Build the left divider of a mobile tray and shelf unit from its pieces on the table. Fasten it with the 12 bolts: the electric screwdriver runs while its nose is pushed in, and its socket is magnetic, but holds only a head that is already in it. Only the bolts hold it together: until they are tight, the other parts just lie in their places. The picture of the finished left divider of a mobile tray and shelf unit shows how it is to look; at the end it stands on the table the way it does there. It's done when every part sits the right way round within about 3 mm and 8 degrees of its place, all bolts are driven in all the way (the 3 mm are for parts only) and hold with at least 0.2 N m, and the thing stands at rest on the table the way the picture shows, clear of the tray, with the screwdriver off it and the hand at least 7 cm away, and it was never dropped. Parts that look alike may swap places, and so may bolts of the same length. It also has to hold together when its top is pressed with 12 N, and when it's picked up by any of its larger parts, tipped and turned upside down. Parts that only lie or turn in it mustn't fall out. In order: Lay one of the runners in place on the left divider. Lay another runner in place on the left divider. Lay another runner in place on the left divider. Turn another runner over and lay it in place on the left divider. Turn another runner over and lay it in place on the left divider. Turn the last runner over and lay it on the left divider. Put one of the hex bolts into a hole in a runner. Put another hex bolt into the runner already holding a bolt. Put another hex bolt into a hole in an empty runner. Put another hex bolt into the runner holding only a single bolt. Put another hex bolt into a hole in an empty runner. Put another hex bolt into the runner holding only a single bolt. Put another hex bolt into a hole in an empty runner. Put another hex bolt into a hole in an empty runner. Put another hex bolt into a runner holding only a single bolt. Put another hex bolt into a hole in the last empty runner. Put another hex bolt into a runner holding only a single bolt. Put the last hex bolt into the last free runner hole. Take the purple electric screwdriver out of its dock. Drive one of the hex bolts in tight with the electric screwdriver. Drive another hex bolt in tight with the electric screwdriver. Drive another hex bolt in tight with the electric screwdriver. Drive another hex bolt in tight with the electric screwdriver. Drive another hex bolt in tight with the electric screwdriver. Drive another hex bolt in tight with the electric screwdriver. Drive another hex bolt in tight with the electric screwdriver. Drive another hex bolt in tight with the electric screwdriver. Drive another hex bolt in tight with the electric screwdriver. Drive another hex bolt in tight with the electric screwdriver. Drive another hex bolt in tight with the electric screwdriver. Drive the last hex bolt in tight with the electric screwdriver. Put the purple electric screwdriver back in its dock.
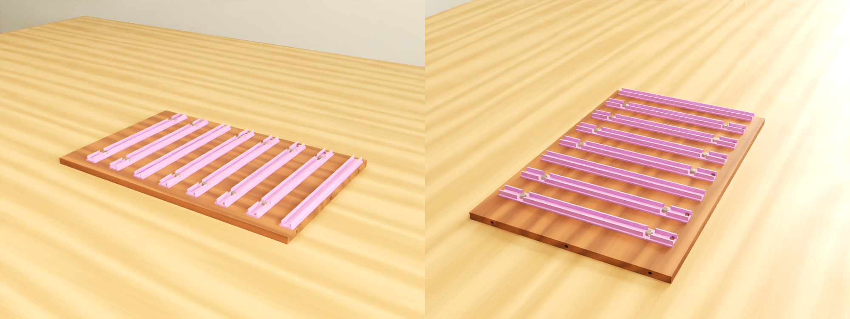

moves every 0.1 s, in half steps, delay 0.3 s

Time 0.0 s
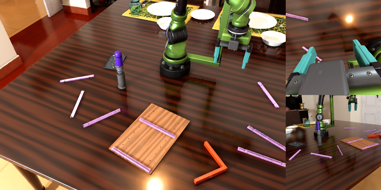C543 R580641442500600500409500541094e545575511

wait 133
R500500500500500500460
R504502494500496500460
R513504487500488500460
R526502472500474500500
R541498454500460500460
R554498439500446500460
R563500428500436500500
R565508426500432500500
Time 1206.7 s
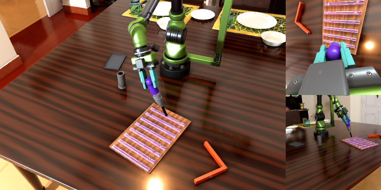C543 R502659434520587455414538534035e532575516

R488498507500500502500
hold
hold
hold
hold
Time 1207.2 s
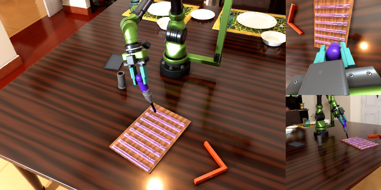C543 R494659438517589457412533534035e531575516

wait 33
R496498500
R488500501
R478504501
R470508498
R468510498
R480508499
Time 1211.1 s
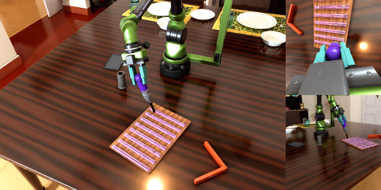C543 R492659439516589457412533534035e531575515

R494506500
R500504500
R502504500
R502502500
R502502500
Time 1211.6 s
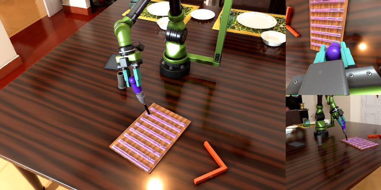C543 R487661438516589457412533534035e528576511

hold
hold
hold
hold
hold
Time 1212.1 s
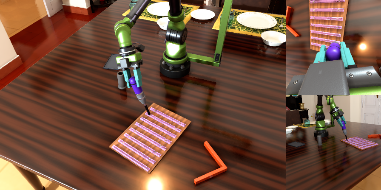C543 R487662438516589456412533534035e528576511

hold
hold
hold
hold
hold
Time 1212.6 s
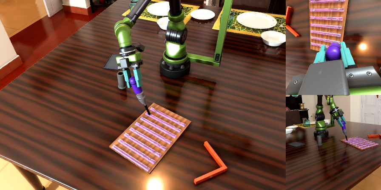C543 R487662438516589456412533534035e528576511

hold
R502500498
R504500498
R506498498
hold
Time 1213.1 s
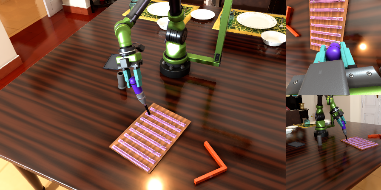C543 R487662438516589456412533534035e528576511

R506496498500500502500
R510494495502500504500
R519492491505500508500
R529492490507500514500
R535490488509500521500
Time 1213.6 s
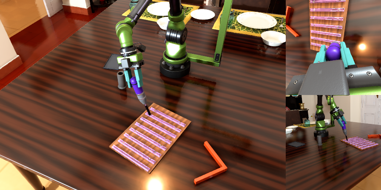C543 R488662438515589457412532534035e529575512

R537490486511500523500
R535490486511500523500
R535494486509500523500
R527496490507500516500
R512498495503500508500
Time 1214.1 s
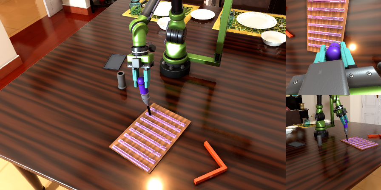C543 R495660435499593463408514536035e533574516

hold
hold
R500498500
hold
hold
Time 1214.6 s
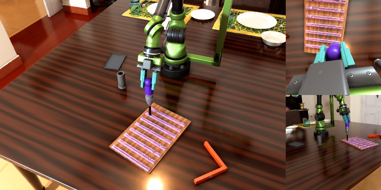C543 R501660433488594468407500536035e535574517

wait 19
R502498500
R502500498
R504500496
R502500500
R502500504
R498500506
R494502504
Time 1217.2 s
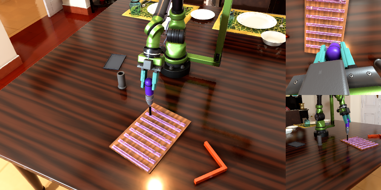C543 R501660432487594468407500536035e535574517

R494502500
R500502496
hold
R502504500
hold
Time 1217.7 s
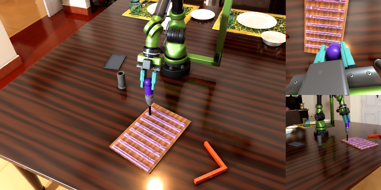C543 R500660433488594468407501536035e535574517

R502504500
R500506500
R500510500
R500510500
R500510500
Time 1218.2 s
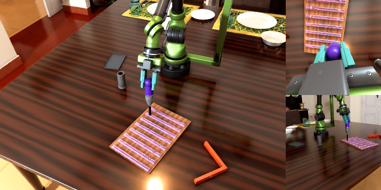C543 R501660433487594468407500537035e535574517

hold
R500508504
R500508502
R498508498
R500508496
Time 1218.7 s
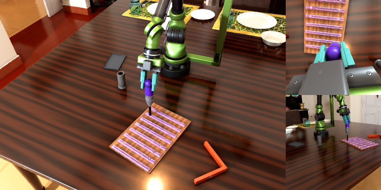C543 R501661433488594468407500536035e535574516

R504506496
R506506500
R504508504
R500508504
R496508502
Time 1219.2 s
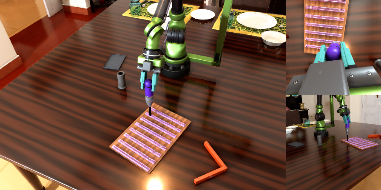C543 R501661432488594468407500536035e535574516

R498508500
R502508498
hold
R502510500
hold
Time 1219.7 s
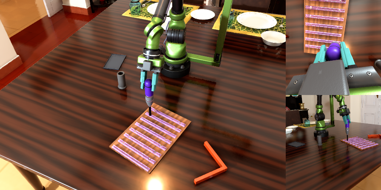C543 R501661433488594468407500536035e535574516

hold
hold
hold
hold
R500510500
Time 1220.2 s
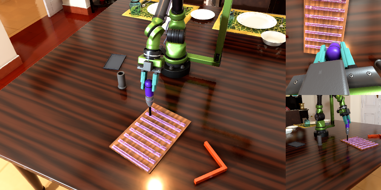C543 R501662433487594468407500536035e535574516

hold
hold
hold
R502510502
hold
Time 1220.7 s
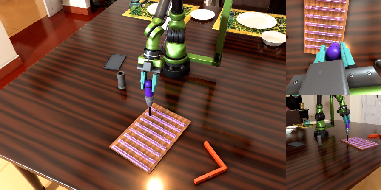C543 R501662432488594468407500536035e535574516

hold
R502510500
hold
R502510502
hold
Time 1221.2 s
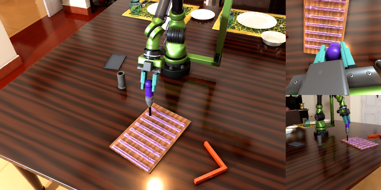C543 R501662433487594468407500536035e535574516

hold
hold
hold
R500510500
hold
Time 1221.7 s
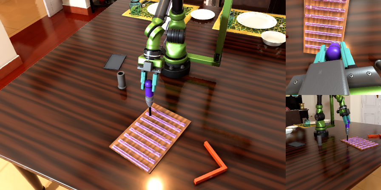C543 R501662433487594468407500536035e535574516

hold
hold
hold
hold
hold
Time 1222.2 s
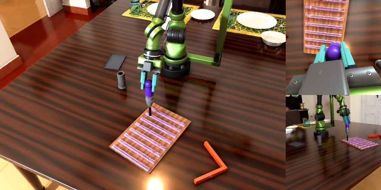C543 R501662433488594468407500536035e535574516

hold
hold
hold
hold
hold
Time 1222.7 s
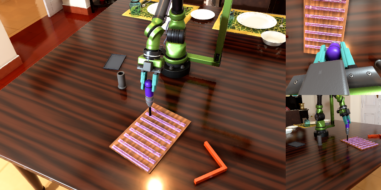C543 R501662433488594468407500536035e535574516

hold
hold
hold
hold
hold
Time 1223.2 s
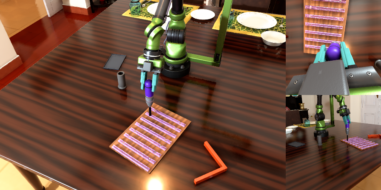C543 R501662433488594468407500536035e535574516

hold
hold
hold
hold
hold
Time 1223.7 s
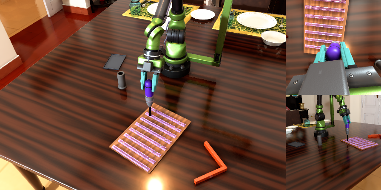C543 R501662433488594468407500536035e535574516

hold
hold
hold
hold
hold
hold
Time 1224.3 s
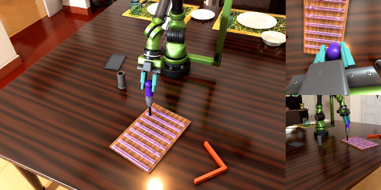C543 R501662433488594468407500536035e535574516

hold
hold
hold
hold
hold
